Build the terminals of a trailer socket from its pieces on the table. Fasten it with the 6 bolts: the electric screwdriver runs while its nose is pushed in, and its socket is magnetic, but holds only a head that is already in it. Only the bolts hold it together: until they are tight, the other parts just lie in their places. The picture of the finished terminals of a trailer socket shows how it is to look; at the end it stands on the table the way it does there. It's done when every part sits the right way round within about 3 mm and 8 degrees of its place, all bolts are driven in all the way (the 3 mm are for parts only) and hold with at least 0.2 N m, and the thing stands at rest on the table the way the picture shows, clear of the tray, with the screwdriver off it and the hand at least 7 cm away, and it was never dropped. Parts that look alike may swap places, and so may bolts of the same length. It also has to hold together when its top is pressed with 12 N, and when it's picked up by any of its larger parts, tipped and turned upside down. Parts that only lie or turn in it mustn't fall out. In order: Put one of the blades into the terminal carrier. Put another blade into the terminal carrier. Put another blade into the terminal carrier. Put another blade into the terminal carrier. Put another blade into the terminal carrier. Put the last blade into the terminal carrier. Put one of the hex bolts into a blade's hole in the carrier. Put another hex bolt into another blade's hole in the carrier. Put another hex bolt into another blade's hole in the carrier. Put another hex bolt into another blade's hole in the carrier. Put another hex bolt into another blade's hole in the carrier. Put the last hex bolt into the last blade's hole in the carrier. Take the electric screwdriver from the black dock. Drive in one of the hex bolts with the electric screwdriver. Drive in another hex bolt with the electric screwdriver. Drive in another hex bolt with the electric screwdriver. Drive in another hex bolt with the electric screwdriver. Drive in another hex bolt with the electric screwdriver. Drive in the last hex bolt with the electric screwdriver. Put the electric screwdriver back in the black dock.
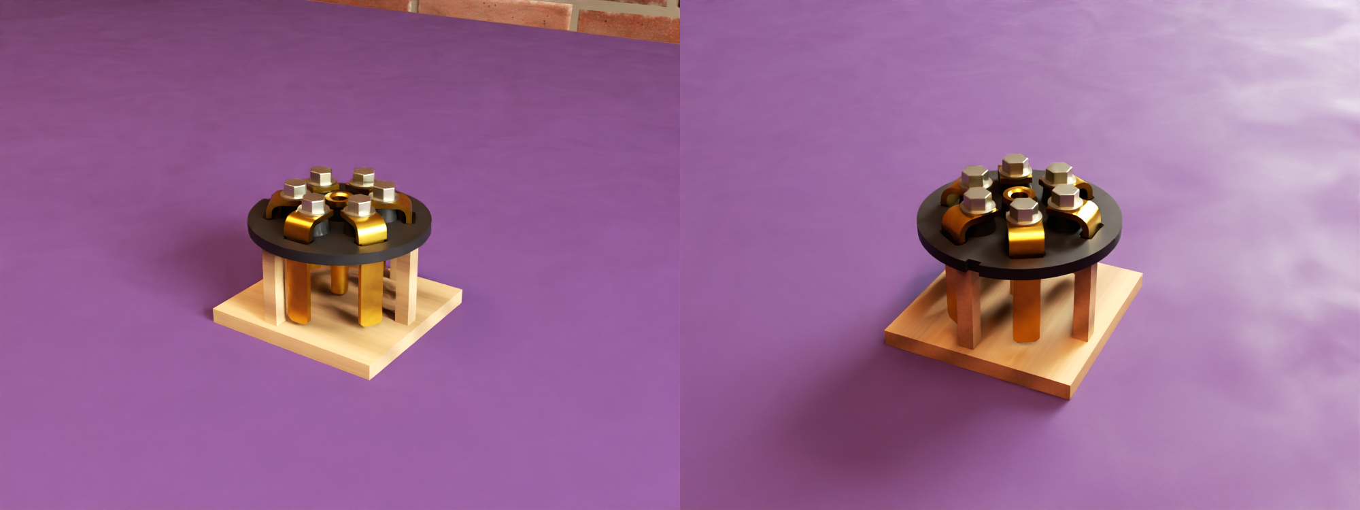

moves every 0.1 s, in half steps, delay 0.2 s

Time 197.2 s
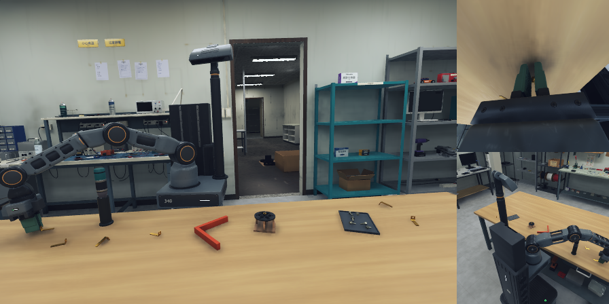C508 R326593431514599503478500597010e383515478

R562458486512496501500
R586472481517492498500
R598482477521490499500
R599488479521490499500
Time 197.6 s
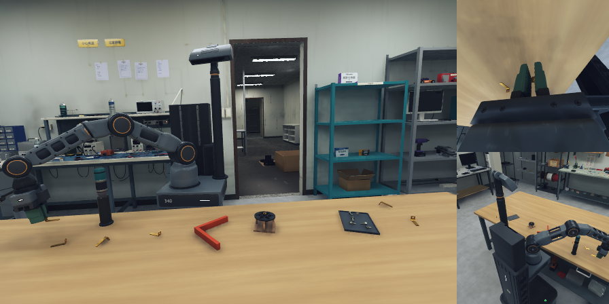C508 R336584429512599509476494597010e389506478

R601492478523490502500
R599492479522488505500
R598494477522488509500
R596494478521488512500
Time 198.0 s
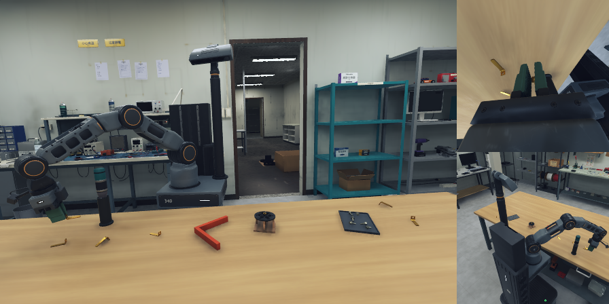C508 R358581425509596526469478592010e400498473

R595492476520486515500
R595492476519486517500
R595492476517484521500
R593492477515484522500
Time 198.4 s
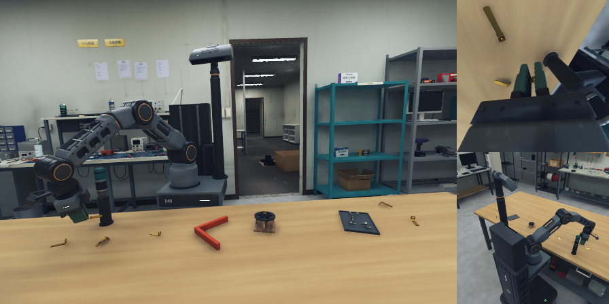C508 R379580421496591541463461584010e412495468

R593492476512484525500
R593492476509484529500
R592492474505482529500
R592492474503482530500
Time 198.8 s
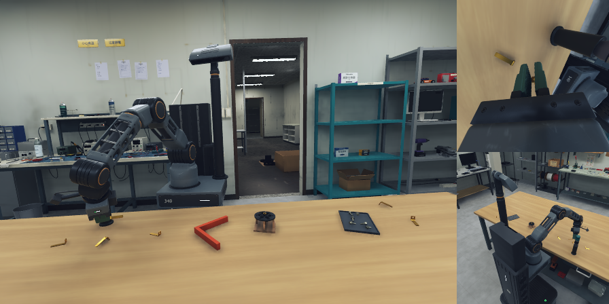C508 R399578416474584548462445575010e426493464

R590492475501482530500
R589492477497482530500
R588492484494482529500
R587492492491482528500
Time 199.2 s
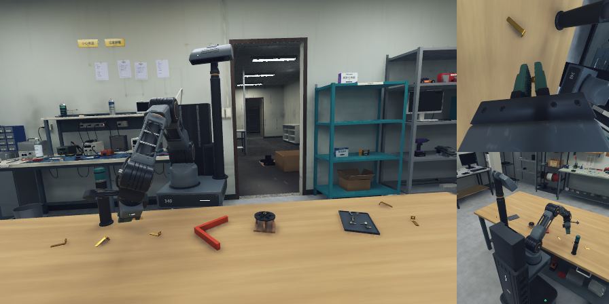C508 R419576411450574544466436569010e441494461

R585492497491480528500
R584492504491480528500
R582492509491480527500
R582492514488478526500
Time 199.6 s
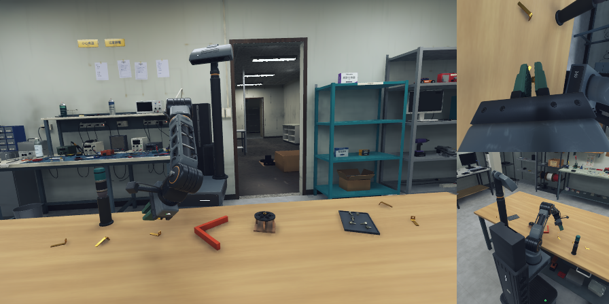C508 R438574409429563531471434569010e455495462

R580492515485478525500
R578492516484476523500
R578492514483476519500
R579492513482478518500
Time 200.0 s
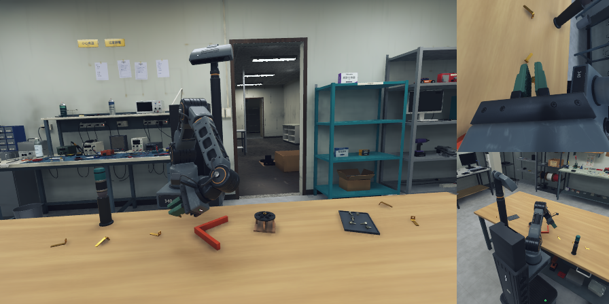C508 R456573413414550512472435571010e468495466

R581494512479476517500
R580494515476476516500
R580492515475476512500
R582492514476476509500
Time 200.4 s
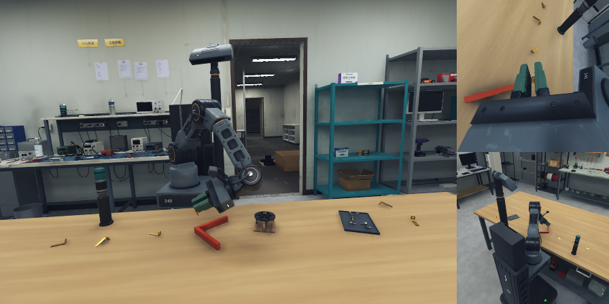C508 R473571416408538489467442575010e479496471

R584492513475476508500
R587494514474476506500
R588492513472476502500
R587492516473478500500
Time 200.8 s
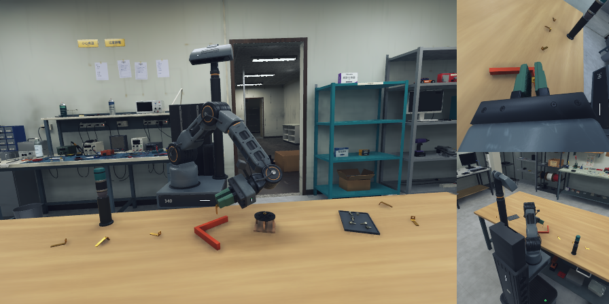C508 R491569419410527466457455578010e488499478

R590492517471478496500
R592494516472478493500
R595494517473478491500
R593494518472480489500
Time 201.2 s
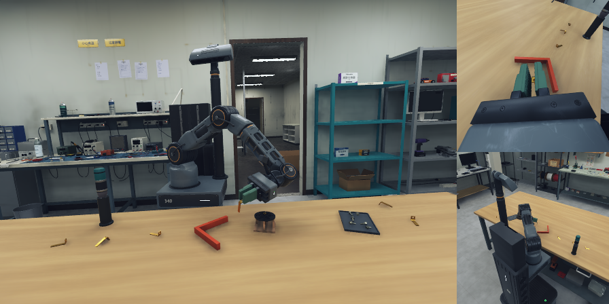C508 R511568423418519447443472578010e497503484

R586494517476482487500
R576496515481484487500
R561498511484488490500
R546500507488492493500
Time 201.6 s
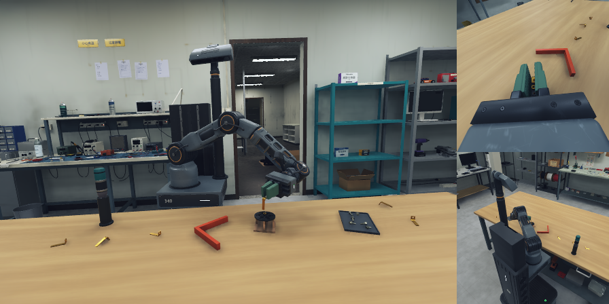C508 R530567427428515433431492572010e504508490

R522504500493496495500
R505506497
R496506495500500500500
hold
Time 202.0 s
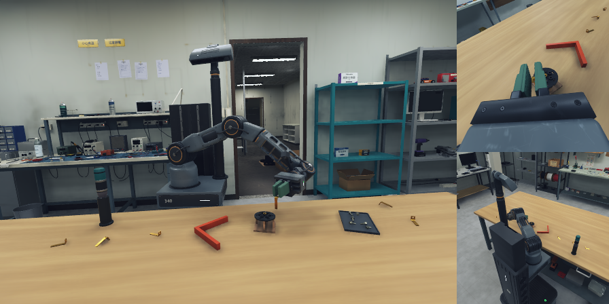C508 R538567428432513428428501569010e508513493

R497502499
hold
hold
hold
hold
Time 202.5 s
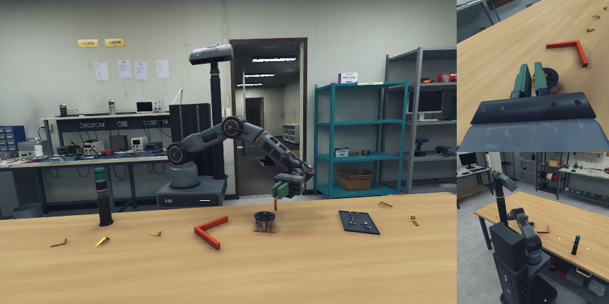C508 R537568428432513428428500569010e508513492

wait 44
R494498496
R486498494
R477500489501500502500
R468500484
R461498479501500502500
R457498479
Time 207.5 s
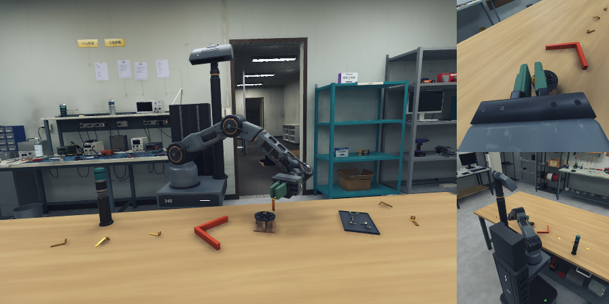C508 R535568426432513428428500569010e506512492

R462502481
R471504485
R480508492
R489510496
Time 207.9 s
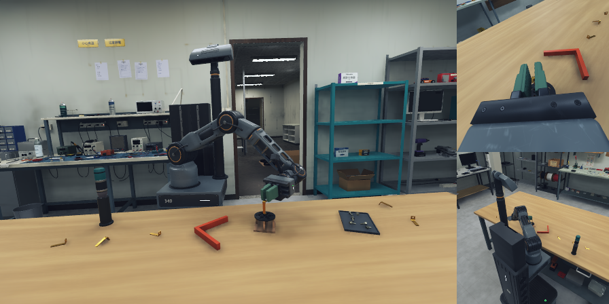C508 R526568422431512428428499569010e503507489

R497510499
R500506500
R500502500
hold
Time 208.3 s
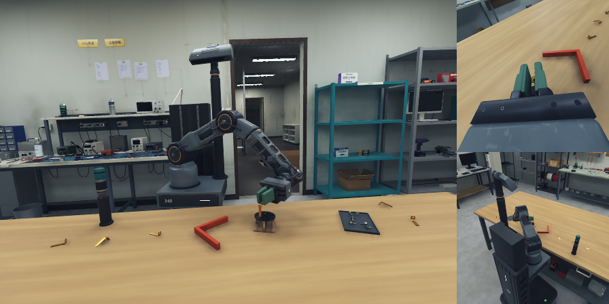C508 R524570420431512428428499569010e502507488

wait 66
R499502503
hold
hold
R500502500
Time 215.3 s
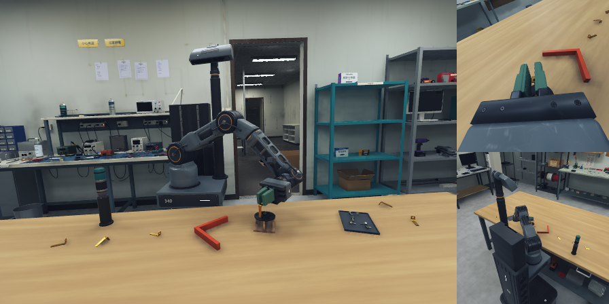C508 R524570421431512428428499569010e502508488

hold
R500504500
hold
R500504500
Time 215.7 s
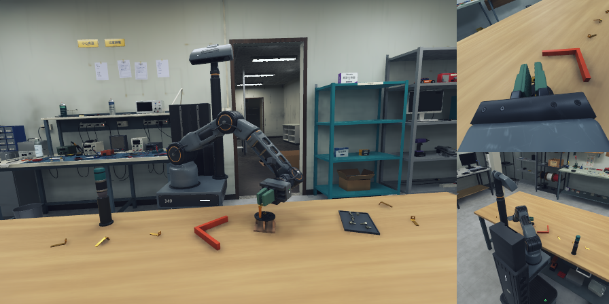C508 R524570421431512428428499569010e502508488

R500504500
R500506500
R500506500
R500506500
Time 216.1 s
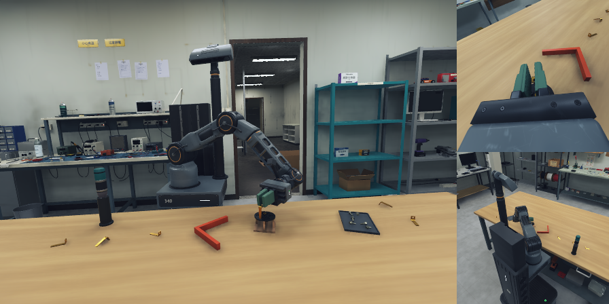C508 R524571421431512428428499569010e503508488

R499506498
R499508498
R500510500
R500510500
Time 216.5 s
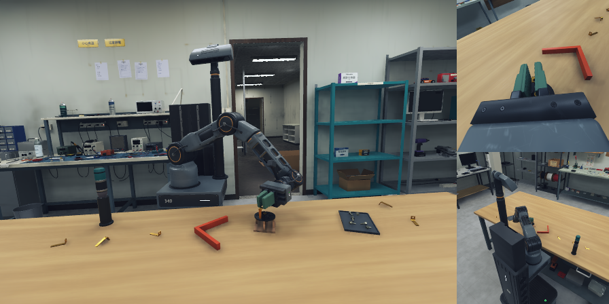C508 R524573421431512428428499569010e503509487

R500510500
R498510501
R498510501
R500508500
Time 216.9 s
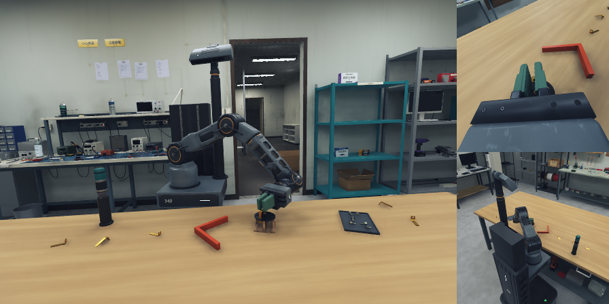C508 R524575421431512428428499569010e504511487

R500508500
R500510500
R500510500
R500508500
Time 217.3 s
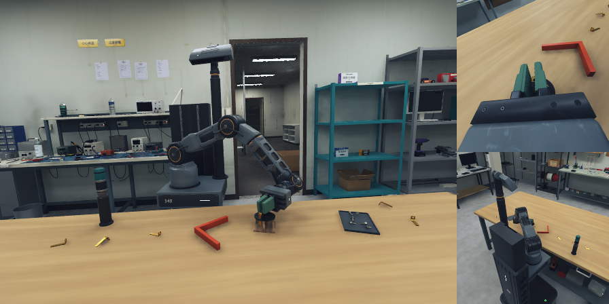C508 R524577421431512428428499569010e504512487

R500506500
R500504500
hold
hold
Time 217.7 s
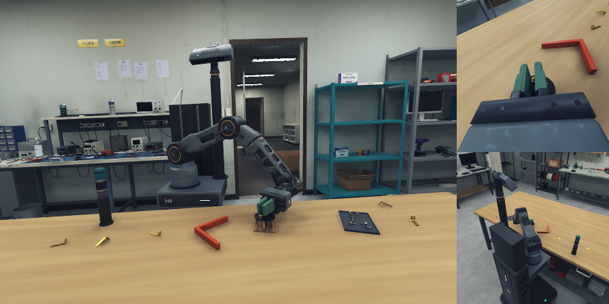C508 R524579421431512428428499569010e505513487

hold
hold
hold
hold
hold
R500500500500500500505
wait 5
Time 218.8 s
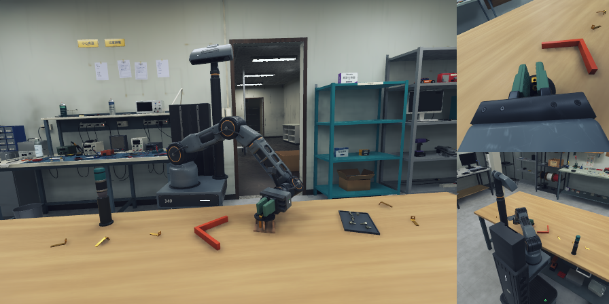C508 R524579421431512428428499569015e505514487

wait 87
R500496500
R502486504
R502474508497502499500
R486466511496508495500
R461466512493516490512
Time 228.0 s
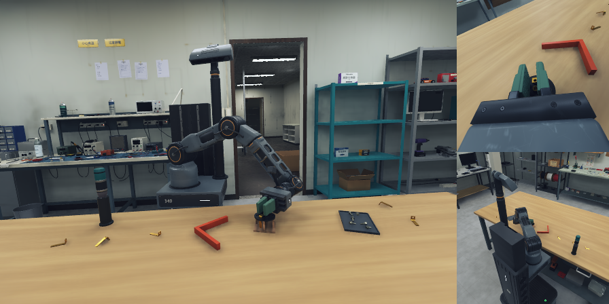C508 R524578421431512428428499569015e505513487

R437478508490522483500
R426494502486526480500
R424502499484528481500
R429504501484530481500
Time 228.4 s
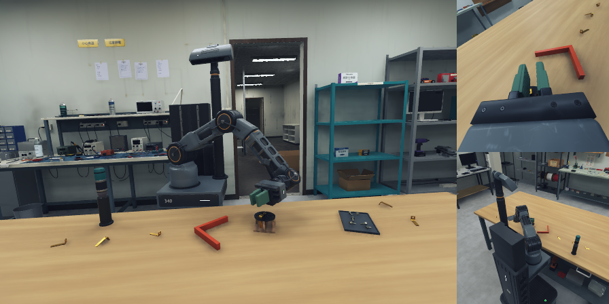C508 R516572423425514435435508576015e501506487

R434506501486530480500
R438506501486528480500
R440506500486528480500
R445506500486528480500
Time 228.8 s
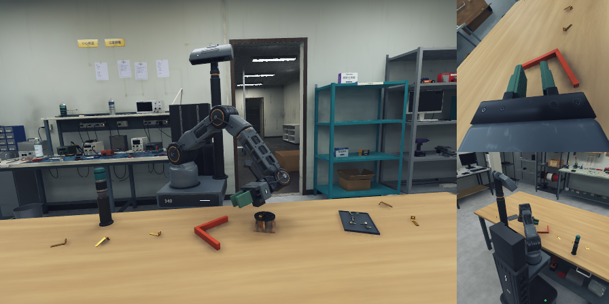C508 R501572423416519450455525586027e495502483

R445506502486528480500
R448506503486528480500
R447506501486528480500
R449506500486528480500
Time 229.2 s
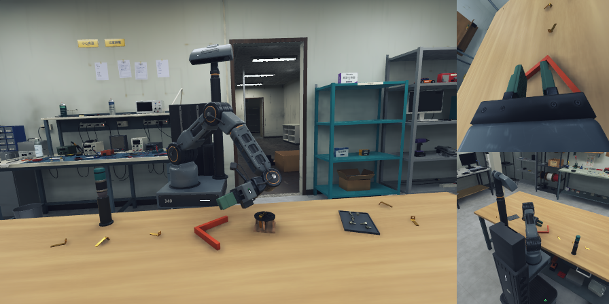C508 R489574423410528466478540589027e489498479

R452506501485528478500
R454506502486528480500
R453506500486528480500
R453506500486528480500
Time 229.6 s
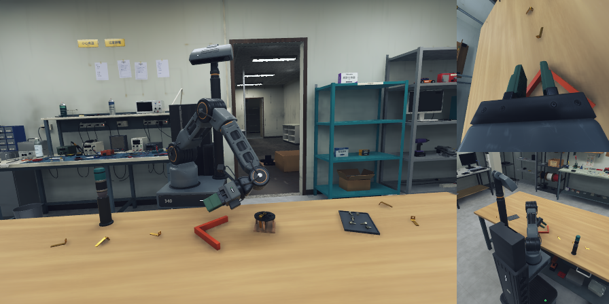C508 R478575423410539481504551586027e483495477

R454506502484528481500
R456506501484528481500
R455506499486528480500
R455504499485528478500
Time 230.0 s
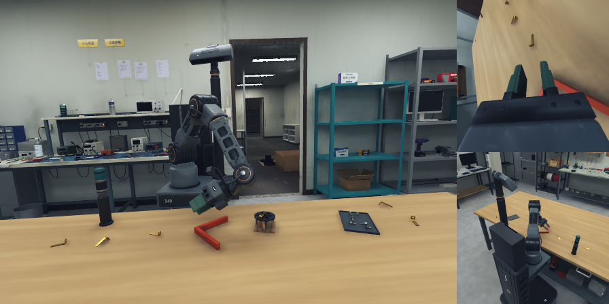C508 R468576423414551495529557576027e476491475

R456506501485528478500
R456506501486528480500
R457506498486528480500
R457506498486528480500
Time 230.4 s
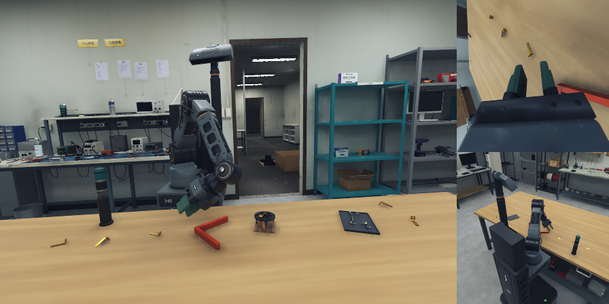C508 R458578423423564506553558561027e467487474

R457504498486528480500
R455506499486528480500
R455506499484528481500
R454506497484528481500
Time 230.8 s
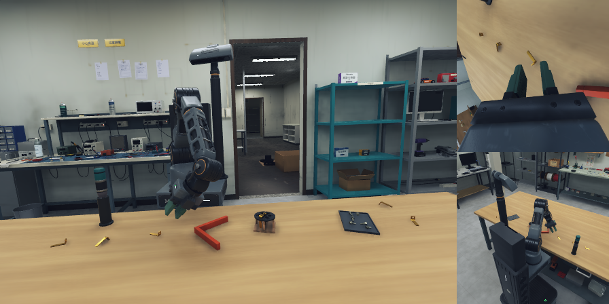C508 R449579422436576514573554542027e459484474

R454504497486528480500
R454504497486526480500
R454504496486526480500
R452506497485528478500
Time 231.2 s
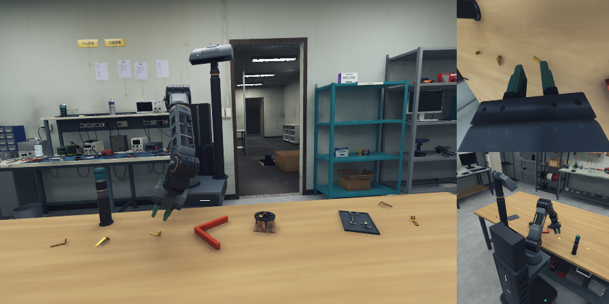C508 R439580422451586517587546519027e451481475

R450506497486528480500
R447504496484528481500
R446504495484528481500
R442506495486528480500
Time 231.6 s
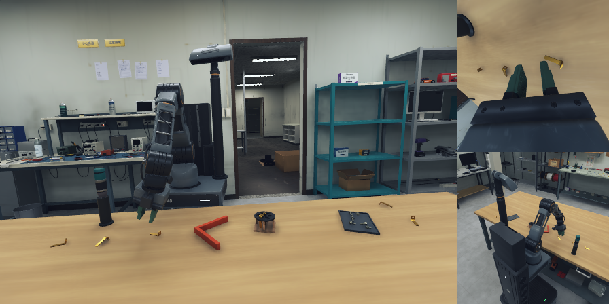C508 R428582421469594516595532496027e443479477

R439506494486528480500
R437508493484526481500
R437510495485524483500
R442516495489522486500
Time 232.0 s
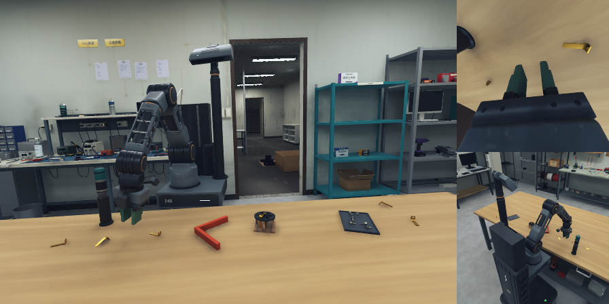C508 R416583419486599510595516473027e434479478

R455522495492518488500
R470526497493512490500
R484526499496506495500
R494522501
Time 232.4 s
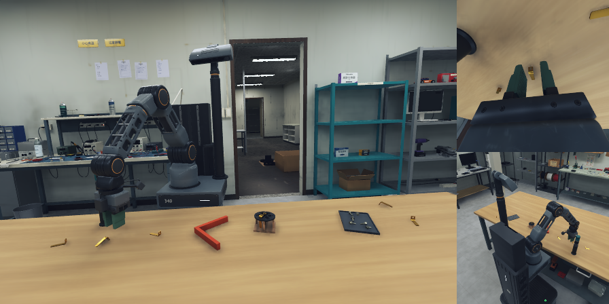C508 R404586418499600503590502457027e426481477

R499516498
R500508500
hold
hold
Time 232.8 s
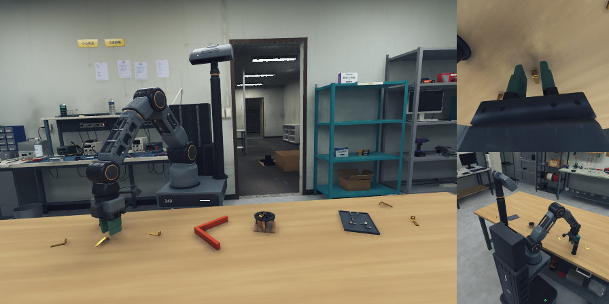C508 R402591418501600501589500454027e424483475

hold
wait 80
R500502500499500498497
R501508502498500501500
R501514502498498501500
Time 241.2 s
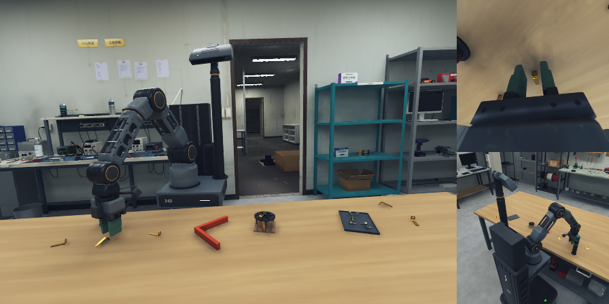C508 R402591418501600501589500454027e424483475

R500516500500498500497
R500514500500500500497
R500510500500500500497
R500506500500500500497
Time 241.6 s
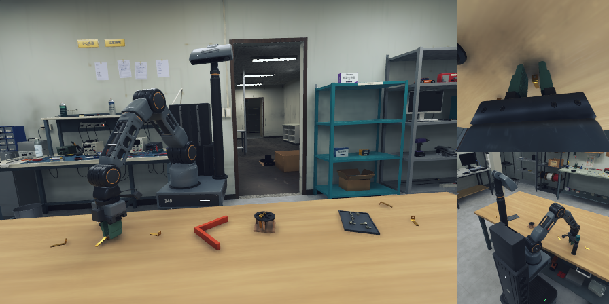C508 R402594418501600500589499455021e423484474

R500502500500500500497
R500500500500500500497
R500500500500500500497
R500500500500500500497
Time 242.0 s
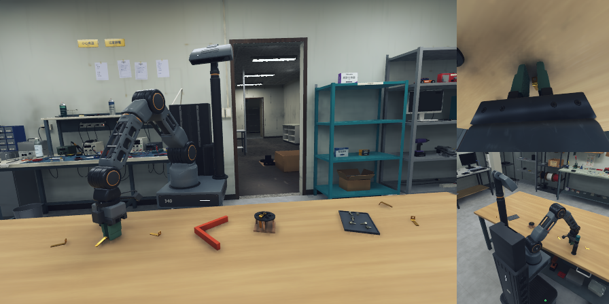C508 R402595418501600500589499455015e423485473

R500500500500500500497
R500500500500500500497
R500500500500500500497
hold
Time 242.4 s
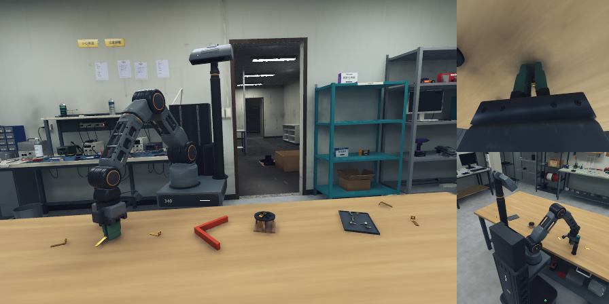C508 R402595418501600500589499455011e423485473

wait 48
R500490500
R502476499
R512462501501502497500
R524450504503506492500
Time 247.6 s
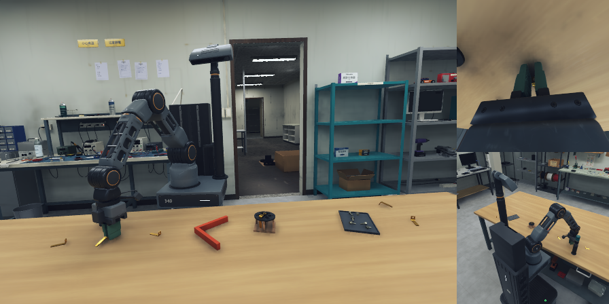C508 R402595418501600500589499455011e423484474

R552452506506514486500
R579462508508518480500
R596476510511520477500
R596484511512522474500
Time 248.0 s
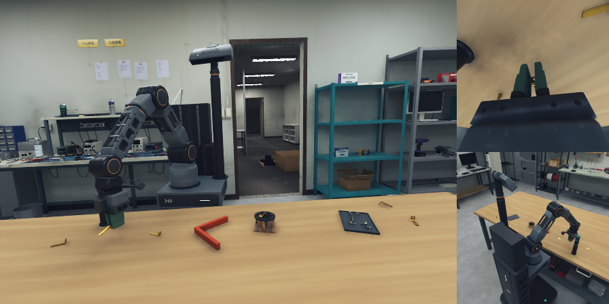C508 R408585419506600502587495450011e426480478

R592488511512524474500
R587488511512524474500
R585490510512524474500
R579490508512524474500
